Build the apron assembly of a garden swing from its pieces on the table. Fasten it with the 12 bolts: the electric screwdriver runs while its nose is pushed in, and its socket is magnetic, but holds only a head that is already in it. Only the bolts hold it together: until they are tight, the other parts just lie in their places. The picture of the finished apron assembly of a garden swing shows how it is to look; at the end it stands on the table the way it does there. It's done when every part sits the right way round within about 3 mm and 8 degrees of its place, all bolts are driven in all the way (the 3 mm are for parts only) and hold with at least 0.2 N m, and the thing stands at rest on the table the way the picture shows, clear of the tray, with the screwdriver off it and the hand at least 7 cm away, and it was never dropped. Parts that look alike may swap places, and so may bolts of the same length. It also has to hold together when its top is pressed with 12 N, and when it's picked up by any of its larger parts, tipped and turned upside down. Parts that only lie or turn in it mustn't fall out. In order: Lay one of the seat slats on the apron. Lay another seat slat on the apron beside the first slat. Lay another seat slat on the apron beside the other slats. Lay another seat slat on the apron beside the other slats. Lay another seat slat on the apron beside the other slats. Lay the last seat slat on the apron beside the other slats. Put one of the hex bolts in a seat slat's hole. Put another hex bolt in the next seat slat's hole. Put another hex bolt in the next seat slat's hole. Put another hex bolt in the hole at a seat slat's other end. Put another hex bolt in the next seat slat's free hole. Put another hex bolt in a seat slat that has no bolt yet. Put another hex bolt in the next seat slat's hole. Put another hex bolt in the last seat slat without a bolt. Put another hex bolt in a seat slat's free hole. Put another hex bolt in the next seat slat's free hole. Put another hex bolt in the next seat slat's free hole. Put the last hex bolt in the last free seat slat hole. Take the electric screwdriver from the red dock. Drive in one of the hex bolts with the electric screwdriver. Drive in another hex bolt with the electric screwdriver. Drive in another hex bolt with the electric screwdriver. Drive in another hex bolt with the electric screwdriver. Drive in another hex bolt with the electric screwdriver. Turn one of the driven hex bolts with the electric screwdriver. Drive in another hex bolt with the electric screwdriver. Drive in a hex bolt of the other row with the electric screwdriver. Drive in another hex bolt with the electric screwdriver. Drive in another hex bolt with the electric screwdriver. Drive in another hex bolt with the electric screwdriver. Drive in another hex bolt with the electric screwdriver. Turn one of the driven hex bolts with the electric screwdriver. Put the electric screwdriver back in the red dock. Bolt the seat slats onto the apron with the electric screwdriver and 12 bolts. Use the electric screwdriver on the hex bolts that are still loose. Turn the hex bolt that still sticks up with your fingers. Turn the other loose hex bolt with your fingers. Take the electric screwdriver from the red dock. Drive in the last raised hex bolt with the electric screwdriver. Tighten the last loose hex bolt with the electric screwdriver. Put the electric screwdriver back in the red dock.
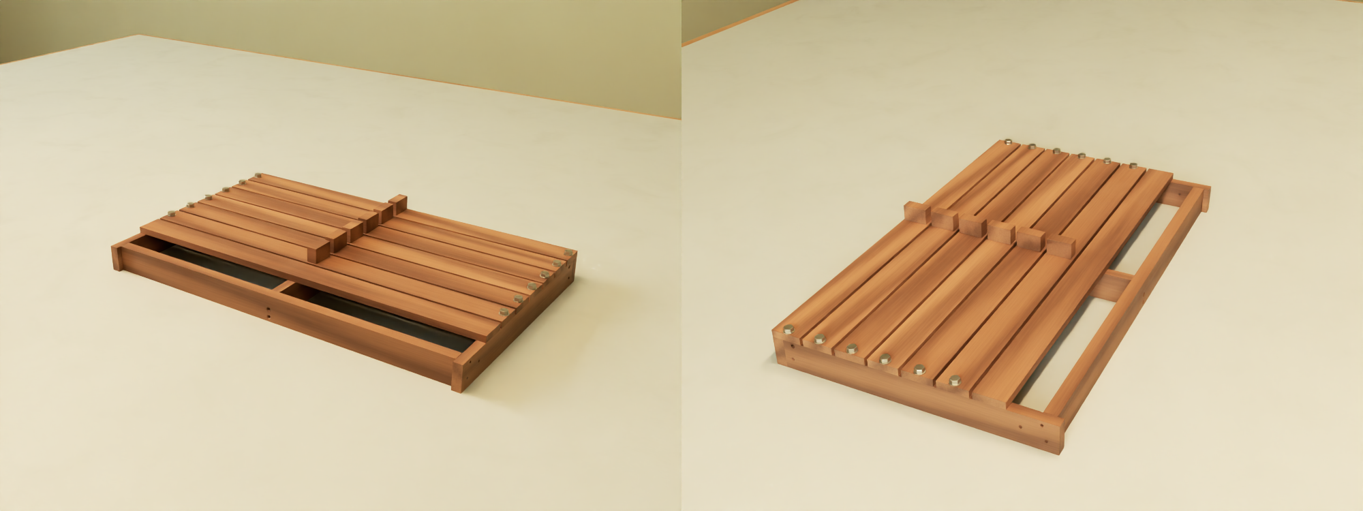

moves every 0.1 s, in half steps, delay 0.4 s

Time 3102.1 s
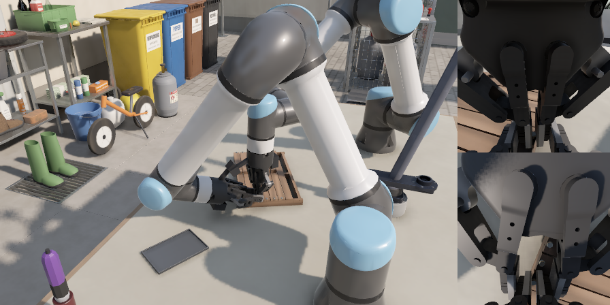C528 R520663488499600500458499591005 L519662488588534533535500406031

hold
R506538503501504497500
hold
R506540503499504498500
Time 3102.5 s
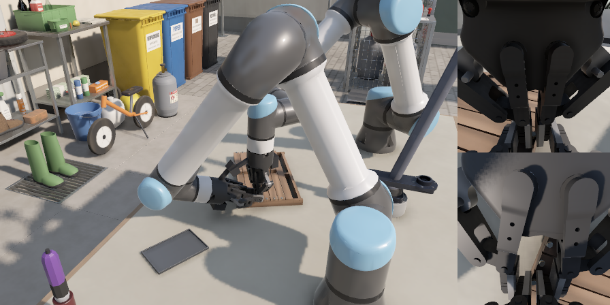C528 R520663488499600500458499591005 L519662488588534532534500406031

R506540503499506498500
hold
R506540503499506498500
hold
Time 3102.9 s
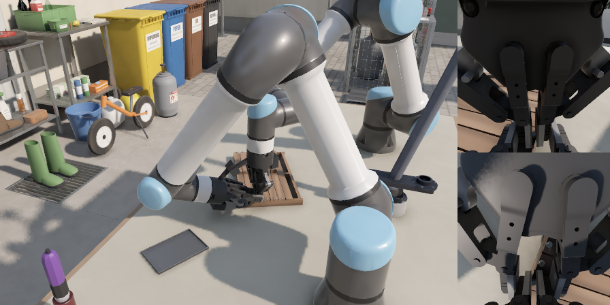C528 R520663488499600500459499591005 L519662488589534532534500406031

hold
hold
hold
hold
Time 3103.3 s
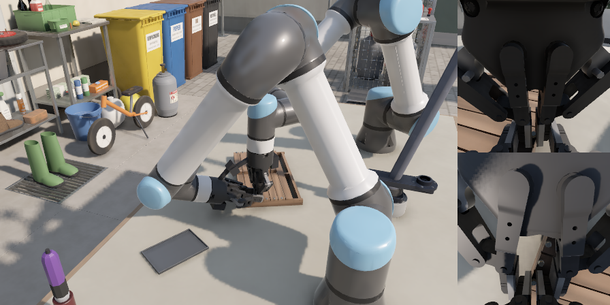C528 R520663488499600500461499592005 L519662488589534531533500406031

hold
hold
hold
hold
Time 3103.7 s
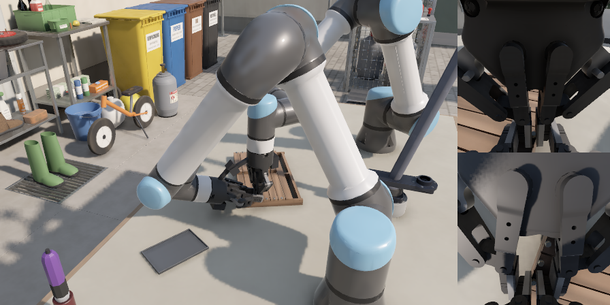C528 R520663488499600500462499592005 L519662488589534531533500406031

hold
hold
hold
hold
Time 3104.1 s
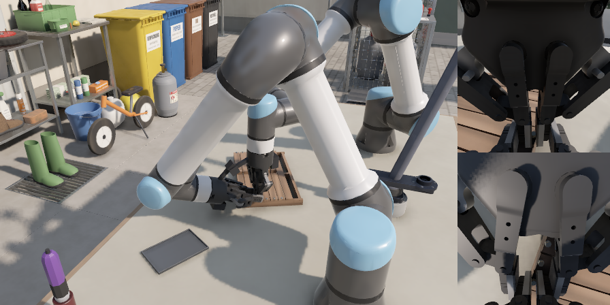C528 R520663488499600500462499592005 L519662488589534531533500406031

hold
R508542502
R506544503501500497500
R506544503501498497500
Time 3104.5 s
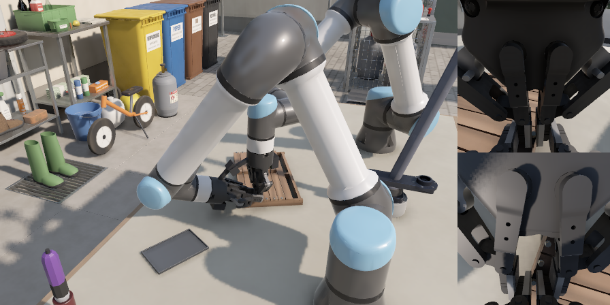C528 R520663488499600500462499592005 L519662488589534532533500406031

hold
R508544502499496498500
R508546502
hold
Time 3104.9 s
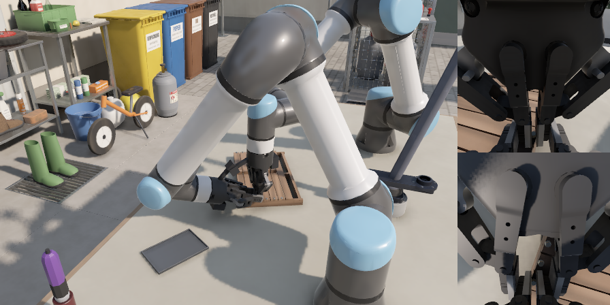C528 R520663488499600501462499592005 L519662488589534532534500406031

R506544503499496498500
R506544503499494498500
hold
hold
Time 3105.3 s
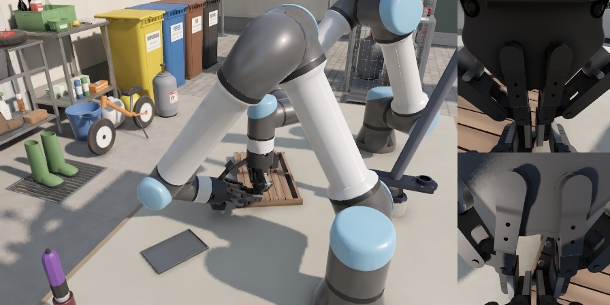C528 R520663488499600500461499592005 L519662487588534532534500406031

R506546503499494498500
R506544503499492498500
hold
hold
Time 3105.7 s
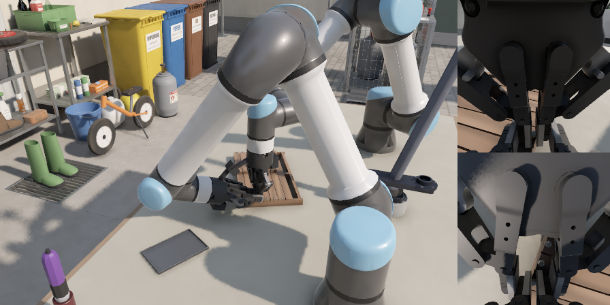C528 R520663488499600500461499592005 L519662487588534533535500406031

R506544503500492500500
hold
R506546503499492498500
R506544503499492498500
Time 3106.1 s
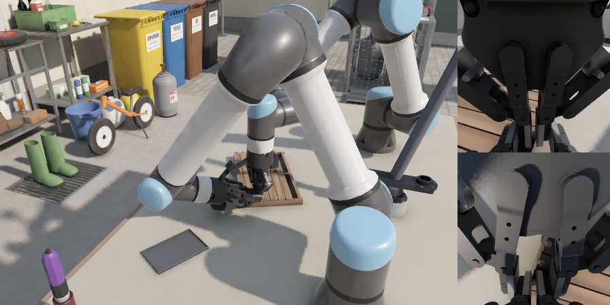C528 R520663488499600500460499592005 L519662488588534533535500406031

hold
R506544503500492500500
R506546503500490500500
hold
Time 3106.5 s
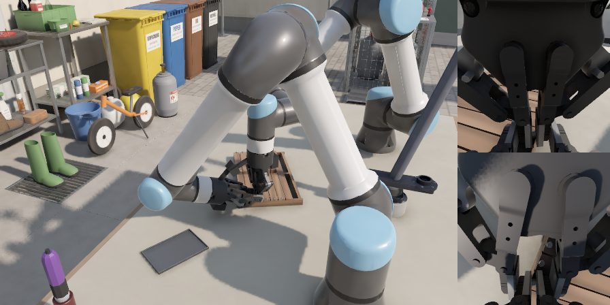C528 R520663488499600500458499591005 L519662488588534533535500406031

R506544503
R506544503499492498500
R506544503499490498500
R506546503
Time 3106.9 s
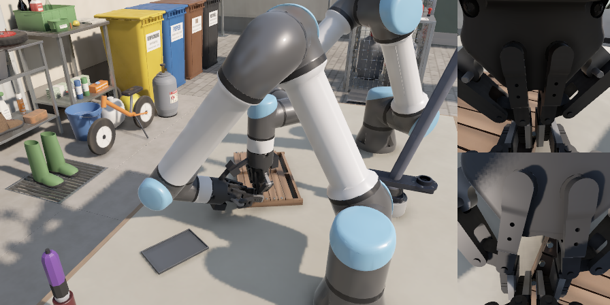C528 R520663488499600500457499590005 L519662488588534533535500406031

hold
R506544503500490500500
hold
hold
